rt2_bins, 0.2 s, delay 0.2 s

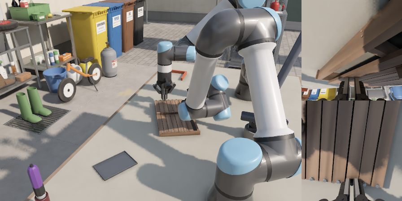R 487 -144 815, 0 0 -100, 84 54 0, 5. L 360 -106 811, 64 -37 -68, 50 87 0, 8. Camera 72 1046 1454, 34 -82 -47, -93 -38 -2

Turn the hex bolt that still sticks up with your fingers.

0 128 128 128 128 128 128 255 128 128 128 128 128 128 230
